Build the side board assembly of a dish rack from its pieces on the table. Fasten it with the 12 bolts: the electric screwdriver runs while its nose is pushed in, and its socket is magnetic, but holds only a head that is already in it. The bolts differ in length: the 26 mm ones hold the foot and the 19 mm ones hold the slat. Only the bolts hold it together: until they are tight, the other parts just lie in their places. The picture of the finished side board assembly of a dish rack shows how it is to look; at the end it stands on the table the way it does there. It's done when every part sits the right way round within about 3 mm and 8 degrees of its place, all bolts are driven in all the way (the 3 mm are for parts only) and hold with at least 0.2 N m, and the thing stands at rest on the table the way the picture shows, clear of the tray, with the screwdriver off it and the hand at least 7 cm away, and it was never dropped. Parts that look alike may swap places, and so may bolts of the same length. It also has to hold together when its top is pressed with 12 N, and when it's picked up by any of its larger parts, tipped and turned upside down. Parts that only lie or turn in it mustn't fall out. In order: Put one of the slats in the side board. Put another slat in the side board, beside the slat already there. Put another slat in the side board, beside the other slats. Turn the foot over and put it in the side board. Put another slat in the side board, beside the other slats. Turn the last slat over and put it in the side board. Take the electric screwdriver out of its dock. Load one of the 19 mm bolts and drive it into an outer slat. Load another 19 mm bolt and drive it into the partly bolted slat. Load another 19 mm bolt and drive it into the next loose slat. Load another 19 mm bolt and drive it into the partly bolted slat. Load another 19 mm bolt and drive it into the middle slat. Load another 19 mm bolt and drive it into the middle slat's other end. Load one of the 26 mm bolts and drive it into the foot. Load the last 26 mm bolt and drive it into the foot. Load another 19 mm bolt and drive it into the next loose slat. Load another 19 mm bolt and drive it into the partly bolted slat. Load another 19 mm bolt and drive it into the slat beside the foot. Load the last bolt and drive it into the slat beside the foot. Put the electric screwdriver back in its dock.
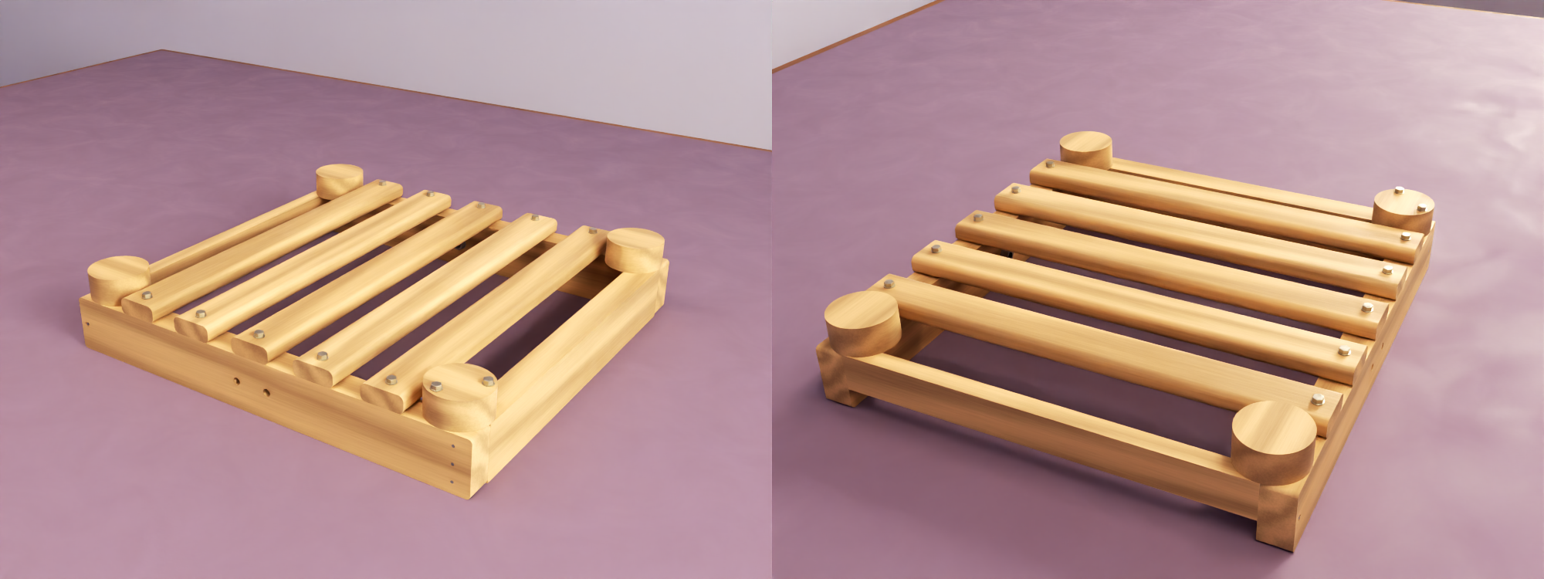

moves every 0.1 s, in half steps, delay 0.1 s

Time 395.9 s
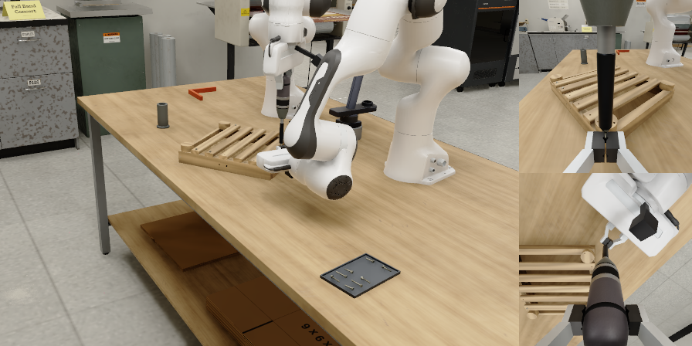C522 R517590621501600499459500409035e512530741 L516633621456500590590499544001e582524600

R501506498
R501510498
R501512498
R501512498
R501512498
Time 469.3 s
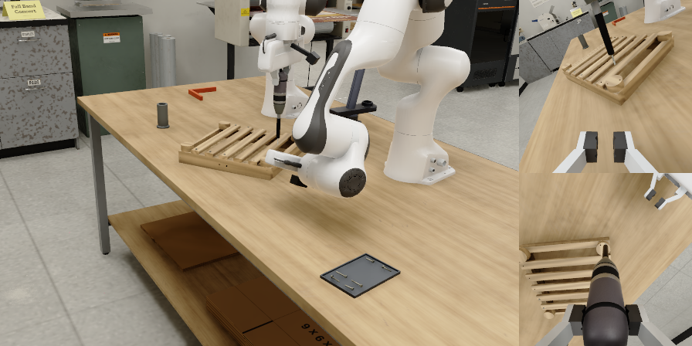C522 R515591637500600499450499414035e509518753 L523635601458522588586540531013e586522600

R483506605501520498500 L525518398428528549500
R483508605503520500500 L525518398430534548500
R483508605503520500500 L525518398429540545500
R485506603503520500500 L525518398432546542500
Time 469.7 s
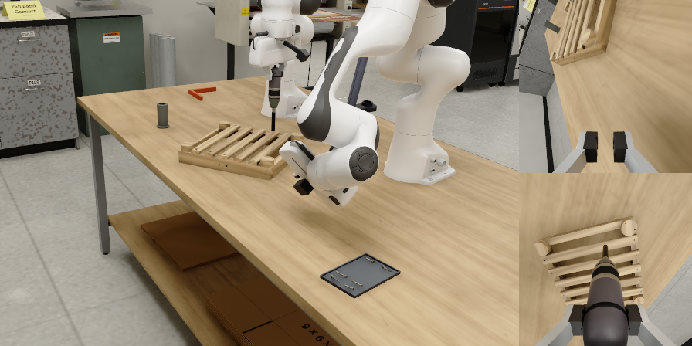C522 R512593659501600499437499422035e514505771 L528639579463550578566574483013e589520601

R483506602502520501500 L525518395432552539500
R485506603502518501500 L525518395433556535500
R485508606503520500500 L525518395437560530500
R488508606501520498500 L525518395438564526500
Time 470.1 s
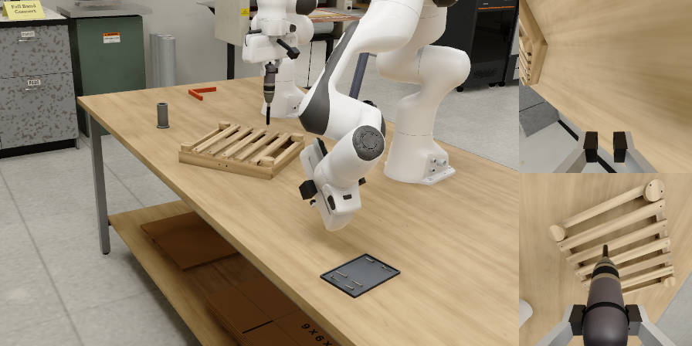C522 R508595683500600499425500433035e525498793 L534643554474578557521563425013e590520600

R489510604501520498500 L527520396440568520500
R489508599502518501500 L527518396444570515500
R489510589502516501500 L527520396447574509500
R492512573502512501500 L525518395449576506500
